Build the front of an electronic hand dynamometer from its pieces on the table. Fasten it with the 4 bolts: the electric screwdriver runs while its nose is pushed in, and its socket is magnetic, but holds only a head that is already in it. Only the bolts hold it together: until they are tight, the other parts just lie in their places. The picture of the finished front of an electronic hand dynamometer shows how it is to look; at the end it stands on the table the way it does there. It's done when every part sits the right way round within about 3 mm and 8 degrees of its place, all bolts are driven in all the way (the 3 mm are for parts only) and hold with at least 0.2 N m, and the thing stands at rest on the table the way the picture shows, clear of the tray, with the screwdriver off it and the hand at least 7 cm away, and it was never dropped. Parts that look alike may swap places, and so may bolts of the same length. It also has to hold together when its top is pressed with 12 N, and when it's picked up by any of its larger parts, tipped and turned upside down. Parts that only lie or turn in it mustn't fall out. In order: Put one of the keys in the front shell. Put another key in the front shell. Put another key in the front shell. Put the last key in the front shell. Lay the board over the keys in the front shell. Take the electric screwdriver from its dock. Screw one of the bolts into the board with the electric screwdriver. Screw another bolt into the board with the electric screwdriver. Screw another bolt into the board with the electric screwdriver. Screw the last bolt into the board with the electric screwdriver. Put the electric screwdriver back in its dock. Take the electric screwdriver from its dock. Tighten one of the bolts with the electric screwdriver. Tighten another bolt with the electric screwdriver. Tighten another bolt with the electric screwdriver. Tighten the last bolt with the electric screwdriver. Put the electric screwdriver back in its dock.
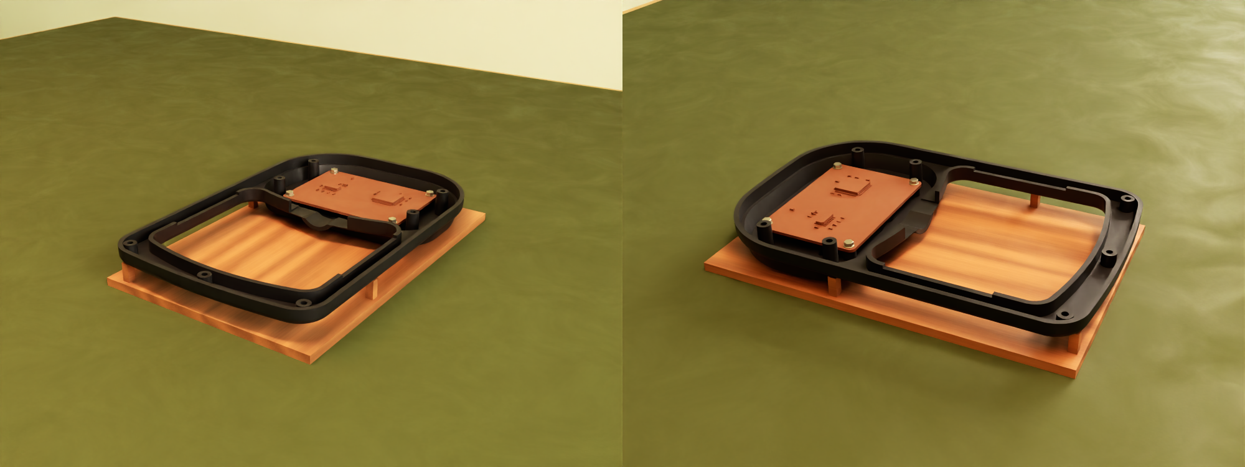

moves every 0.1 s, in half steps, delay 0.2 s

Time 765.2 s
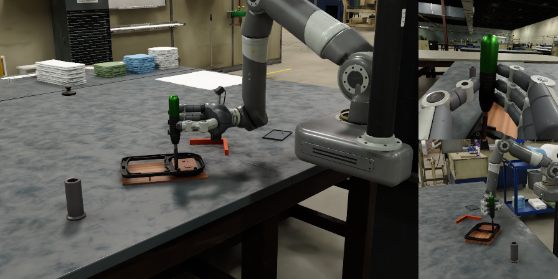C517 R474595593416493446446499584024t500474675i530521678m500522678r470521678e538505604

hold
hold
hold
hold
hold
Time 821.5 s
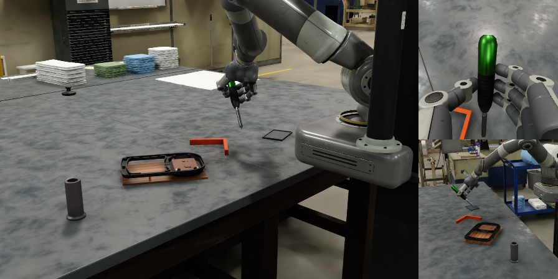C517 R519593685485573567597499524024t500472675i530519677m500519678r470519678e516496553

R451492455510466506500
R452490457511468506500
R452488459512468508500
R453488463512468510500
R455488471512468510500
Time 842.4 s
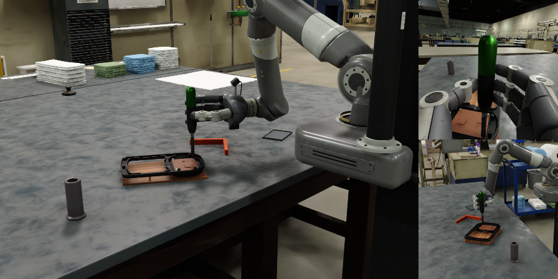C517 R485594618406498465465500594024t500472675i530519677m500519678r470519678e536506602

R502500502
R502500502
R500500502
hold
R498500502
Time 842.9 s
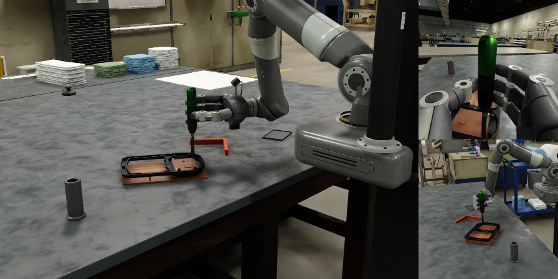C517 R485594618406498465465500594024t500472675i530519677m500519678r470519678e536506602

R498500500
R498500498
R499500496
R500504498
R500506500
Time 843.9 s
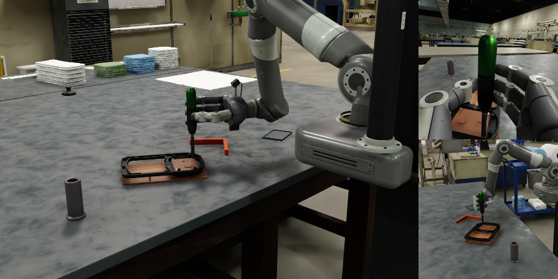C517 R485595618406498465465500594024t500472675i530519677m500519678r470519678e536507602

R502504500
hold
R500504500
hold
hold
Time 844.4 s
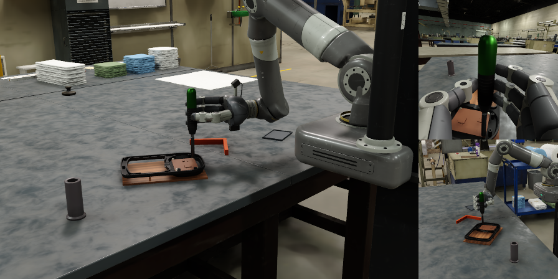C517 R485595618406498465465500594024t500472675i530519677m500519678r470519678e536507603

R500504498
hold
hold
hold
R502504500
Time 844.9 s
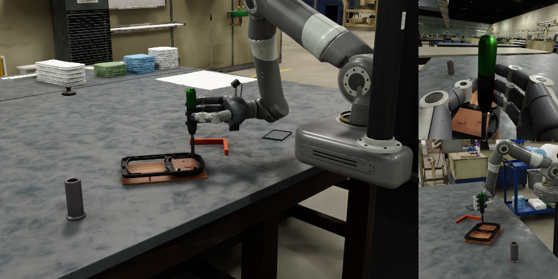C517 R485595618406498465465500594024t500472675i530519677m500519678r470519678e536507603

hold
R500504500
hold
R500500500
R500496498
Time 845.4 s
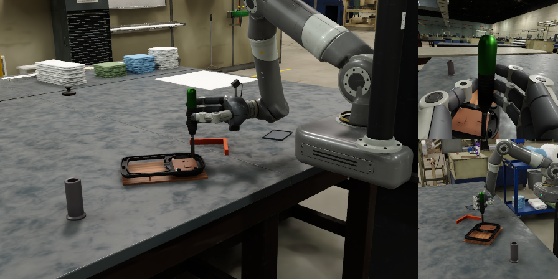C517 R485595619406498465465500594024t500472675i530519677m500519678r470519678e536507603

R500496498
hold
hold
hold
hold
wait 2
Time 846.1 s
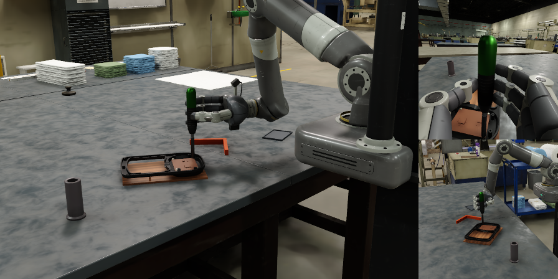C517 R485595618406498465465500594024t500472675i530519677m500519678r470519678e536507602

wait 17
Ri500488495
hold
hold
hold
hold
hold
hold
hold
hold
hold
hold
hold
hold
hold
hold
hold
hold
Ri500489496
hold
hold
hold
hold
hold
hold
hold
hold
R502500498
R503498493505500503500
R505498487511500504500
R508498480515500505500e501492496
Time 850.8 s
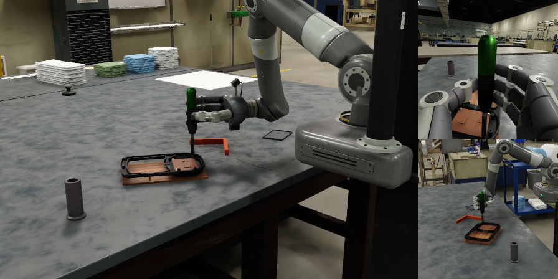C517 R485595618406498465465498594024t500472675i530519677m500519678r470519678e537506602

R509500476518500508500
R510500471523500509500
R514502468527500511500
R513504466527500511500
R512506471524500509500
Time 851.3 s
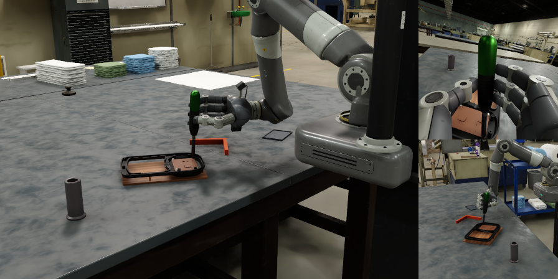C517 R487595612406498465466480592024t500472675i530519677m500519678r470519678e538504602

R509504476520498508500
R506500482514498507500
R505494487509500504500
R502486491507500503500
R495476495502498502500
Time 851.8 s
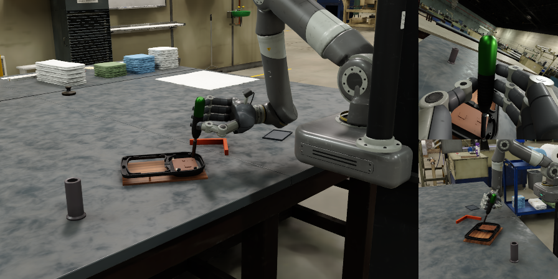C517 R490596605406497465469460586024t500472675i530519677m500519678r470519678e542503604

R489464498500496500500t500523492e494474471
R483452498498496498500
R474442491498494498500
R468434484496492499500
R462436476494492499500
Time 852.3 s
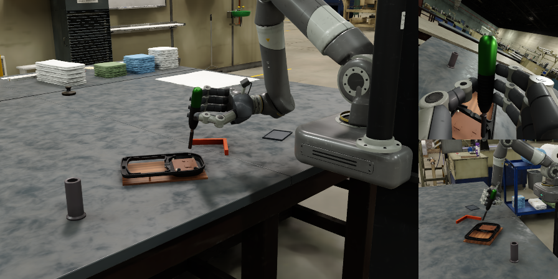C517 R487587603407498463467459585024t500472676i530519677m500519678r470518677e542496598

R457446462494490499500
R453458451493488497500e484474444
R453470443491488496500
R451480435491488496500
R451490433491486496500
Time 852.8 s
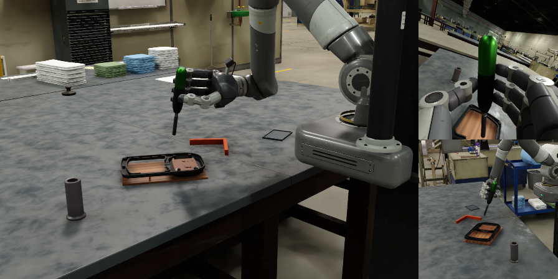C517 R475572593411498453457465583024t500472676i530519677m500519678r470518677e540485583

R446498432491486496500e470504457
R442498433491488496500
R440496431493488495500
R440494433492488493500
R439494436492488493500e471508451
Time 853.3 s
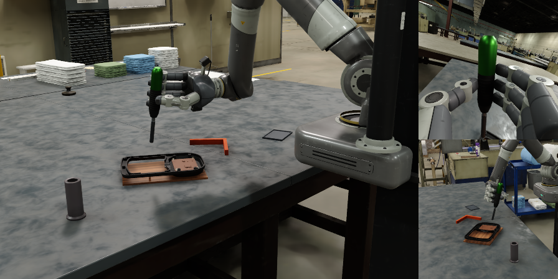C517 R460571574418497443445474580024t500472676i530519677m500519678r470518678e533485571

R437494434492488493500
R434496432492490493500
R435496434490490494500
R433494437492490493500e476516456
R432490439492492492500
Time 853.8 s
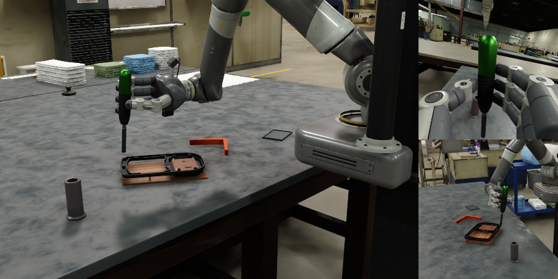C517 R442570555426498433434484574024t500472676i530519677m500519678r470518678e525488559

R435488438492492493500
R438492442494494493500
R443500447494496493500e479520462
R453506453495496495500
R463518461497498497500
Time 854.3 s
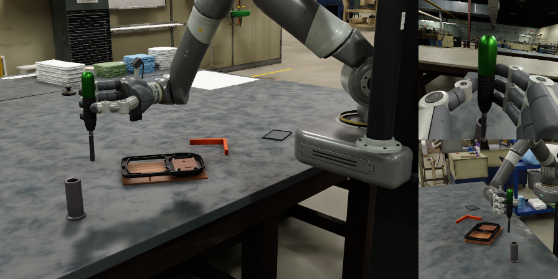C517 R424568538432498427427494568024t500472676i530519677m500519678r470518678e519493548

R472528475497500497500
R482538483498500498500
R489542494
R494540499500500500500
R498540500
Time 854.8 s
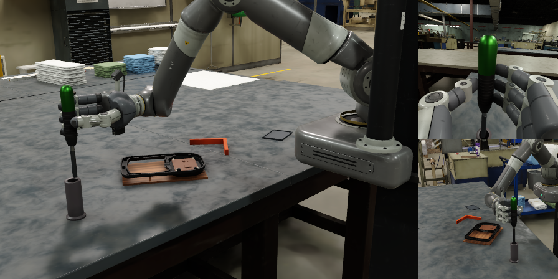C517 R416576529434497425425499566024t500472676i530519677m500519678r470518678e512501543

R500542502e482530500
R500544502
R502546498
R502542498
R502534498500502498500
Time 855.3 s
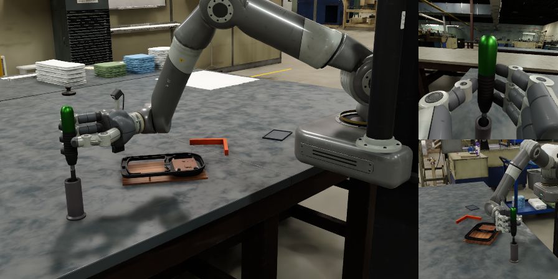C517 R415588529434497425425499566024t500472676i530519677m500519678r470518678e507509545

R500528500
R500522502500500500500
R500516502
R500510500
R502510498r500490497
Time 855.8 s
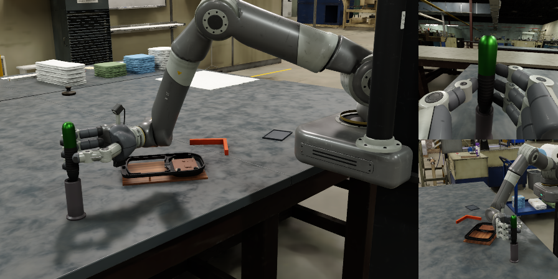C517 R415596529434497425425499566024t500472676i530519677m500519678r470518677e504516547

R502512500t500514495i500493497m500492497r500494498
R502512500t500502500i500499500m500499500r500499500
Rt500499500i500501500m500501500r500501500
Rt500498500i500502500m500502500r500502500
R502510500t500497500i500504500m500503500r500503500
Rt500494500i500509500m500509500r500509500
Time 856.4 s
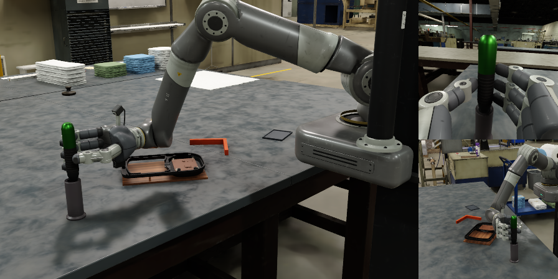C517 R415597529434497425425499567027t500470676i530520678m500520678r470520678e504517547

Rt500491500i500512500m500513500r500513500
Rt500495500m500511500r500511500
Rt500499500m500506500
Rt500502500
hold
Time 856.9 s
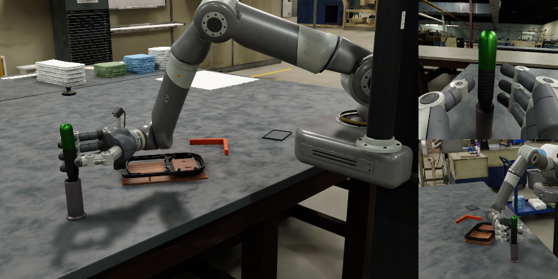C517 R415598529434498425425499566046t500462676i530531678m500531678r470531678e504518547

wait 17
R500500500502500500500
R500498500507500494500
R500496498512500489500e510476471
R502494498519502484500
R502492498524502478500
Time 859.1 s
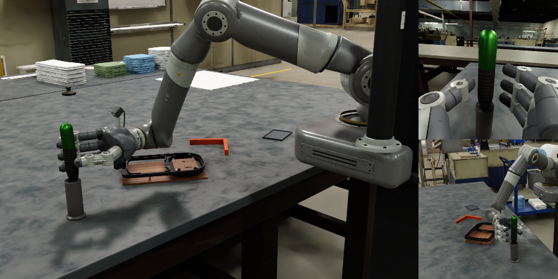C517 R415598529434502425425499566046t500464676i530533678m500533678r470534678e505515544

R500490500526502478500
R500494500526502478500
R500494498525502476500
R501494496527502476500e527464447
R501492496528502478500
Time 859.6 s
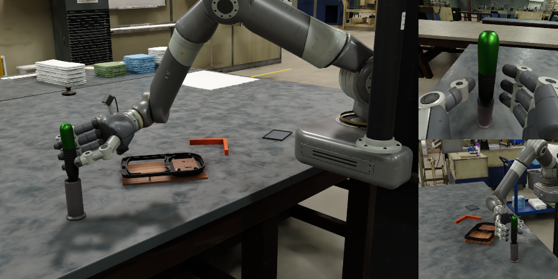C517 R415597529435528429426499567046t500464676i530533678m500533678r470534678e510505535

R499492496526502478500
R500494498525502476500
R499492496525502476500
R499494494528502478500
R497494495528502478500e514502452
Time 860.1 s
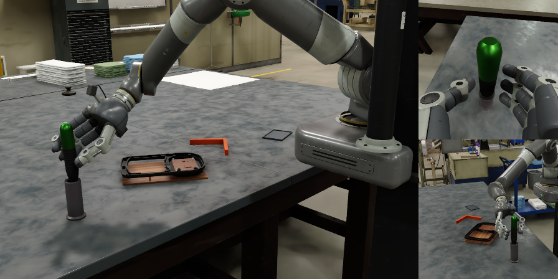C517 R415596528446561442427500568046t500464676i530533678m500533678r470534678e518496520

R497494495525502476500
R497496495525502476500
R497496495525502476500
R497496495525502476500
R497498495525502476500
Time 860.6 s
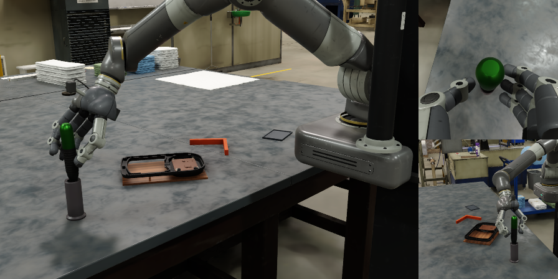C517 R415596528459582459428499569046t500464676i530533678m500533678r470534678e520497511

R497498495524500476500
R499498496524500476500e481544478
R499498496525502476500
R497500495525502476500
R495500495524502476500
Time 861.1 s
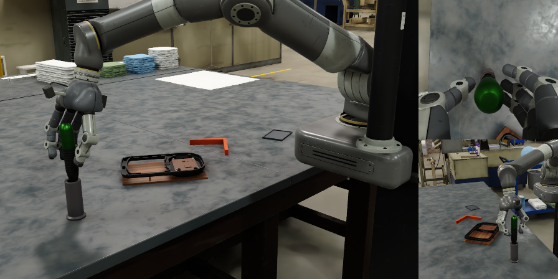C517 R415595527479596480429499570046t500464676i530533678m500533678r470534678e517506503

R496500499518500480500
R498500498512500487500
R500500498505500495500
hold
hold
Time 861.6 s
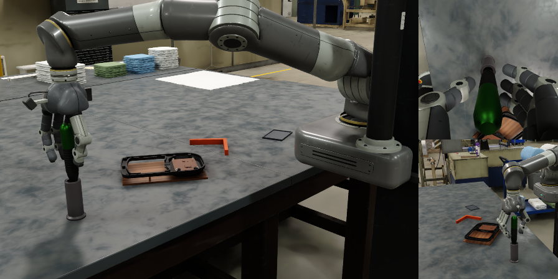C517 R414595527498600500430499571046t500464676i530533678m500533678r470534678e511518504

Rt500506500i500496500m500495500r500495500
hold
Ri500496500m500495500
Rt500506500i500496500m500495500r500495500
Rt500506500i500496500m500495500r500495500
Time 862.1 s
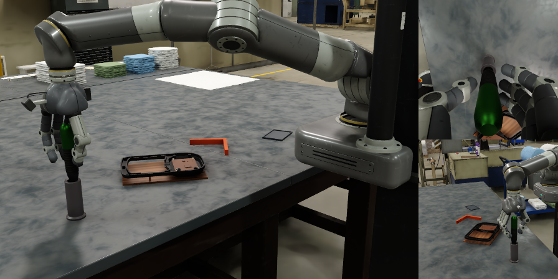C517 R414595526499600500430499571038t500468676i530530678m500529678r470530678e510518504

Ri500496500m500495500
Rt500506500i500496500m500495500r500495500
Rt500501500i500496500m500499500r500495500
Ri500496500
Ri500496500m500500499r500495500
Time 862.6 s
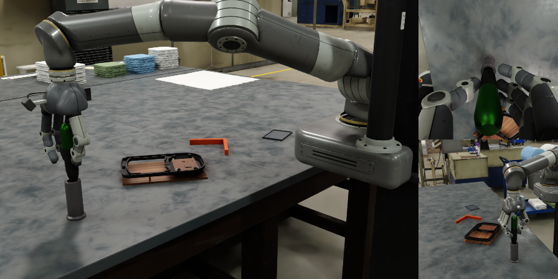C517 R414595526499600500430499571027t500474676i530525678m500525679r470524678e510518504

Ri500496500r500495500
Ri500496500
Ri500496500r500495500
Ri500496500r500495500
Ri500496500r500495500
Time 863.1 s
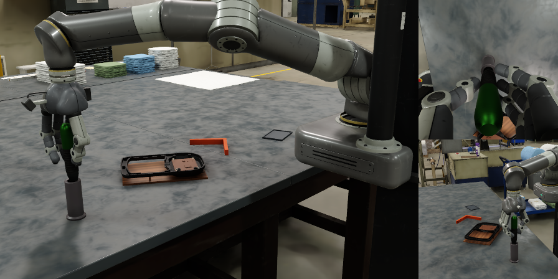C517 R414595526499600500430499571029t500474676i530519678m500526678r470517678e510518504

Ri500496500r500495500
Ri500496500r500495500
Ri500496500r500495500
Ri500496500r500496500
Ri500496500
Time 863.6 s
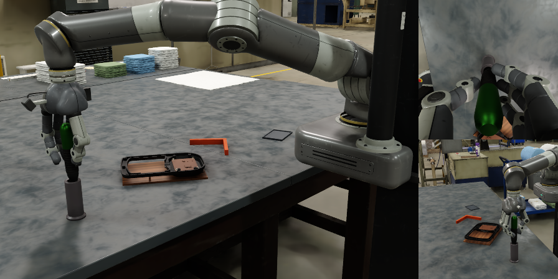C517 R414595526499600500430499571029t500474676i530514678m500526678r470510678e510518504

Ri500496500
Ri500496500
Rt500509497i500498499m500496499r500496498
Rt500518494i500494497m500491498r500492497
Rt500525489i500491495m500487496r500488494
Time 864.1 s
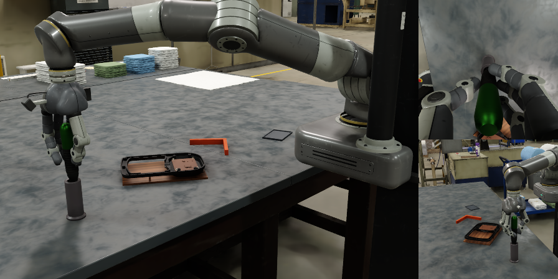C517 R414595526499600500430499571028t500474676i530508678m500526678r470507678e510518504

Rt500521491m500485495r500491496
Ri500494498m500480494r500493497
R502496500t500515494m500477493
hold
hold
